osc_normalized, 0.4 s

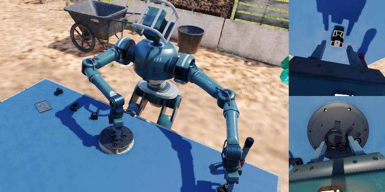R 479 21 74, 0 0 -100, 70 72 0, 63. L 468 636 58, -6 16 -99, -91 -40 0, 60. Base. Camera 1257 552 980, -74 -36 -57, -48 87 7

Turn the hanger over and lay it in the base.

[0.016, -0.006, -0.097, -0.002, 0.002, 0.025, 0.03, 0.000, 0.000, 0.000, 0.000, 0.000, 0.000, -0.09, 0.000, 0.000, 0.000]
